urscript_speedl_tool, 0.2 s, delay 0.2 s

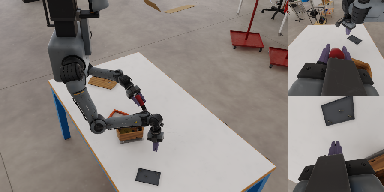R 110 1378 1127, 4 97 -25, -96 10 26, 2. L 14 1243 1418, 59 32 -75, -81 22 -54, 39. Base. Camera 2277, 2 64 77, 100 -3 0

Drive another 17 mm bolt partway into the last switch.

speedl(in_tool([-0.118, -0.097, -0.100, 0.38, -0.18, -0.94]), a=5) # right
rq_move(255) # right
speedl(in_tool([-0.028, -0.037, 0.037, -0.09, 0.88, 0.41]), a=5) # left
rq_move(254) # left
set_base([0.000, 0.000, 0.00])
